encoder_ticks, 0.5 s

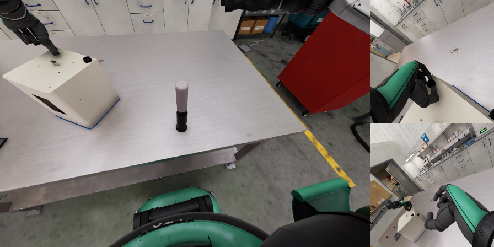R joints 98 78 -75 105 145 -32 24, 563 -184 360, 0 97 -26, 100 2 8, 20, tips 17 22 107, 17 71 108, 7 44 74, -10 40 66, -21 39 59. L joints 102 45 -80 72 56 -79 58, 698 321 186, 0 0 -100, -86 -50 0, 10, tips 17 -28 107, 18 -61 108, 7 -44 69, -10 -42 61, -21 -40 55. Torso joints 174. Base. Camera 167 -18 442, 51 -15 -85, -22 -98 5
3167,2934,1191,3244,3699,1686,2326,20,17,22,107,17,71,108,7,44,74,-10,40,66,-21,39,59,3208,2555,1142,2871,2680,1146,2709,10,17,-28,107,18,-61,108,7,-44,69,-10,-42,61,-21,-40,55,174,0,0,2048

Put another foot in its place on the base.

3173,2934,1192,3245,3695,1684,2333,20,17,22,107,17,71,108,7,44,74,-10,40,66,-21,39,59,3202,2554,1160,2873,2672,1137,2704,8,17,-29,105,18,-61,107,7,-44,69,-10,-42,61,-21,-40,55,172,0,0,2048
